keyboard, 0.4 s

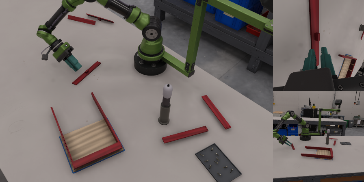R -290 867 972, 65 67 -37, 64 -74 -21, 14. Camera 910, 0 73 68, 100 0 0

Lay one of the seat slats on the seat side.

> d15 r5 w1 k4 q22 j19 z17
